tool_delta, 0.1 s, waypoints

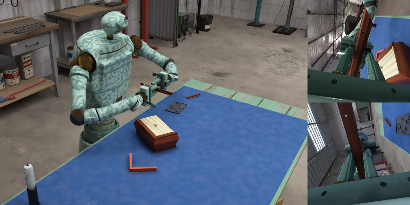R 26 847 1824, 57 0 82, 0 100 0, 20. L 16 847 1863, -56 1 -83, -1 100 1, 34. Base. Camera 1087, 1 45 89, 100 -2 0

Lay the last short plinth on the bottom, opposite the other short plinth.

R507503481489500504493 L500500466500500500501 B500500500
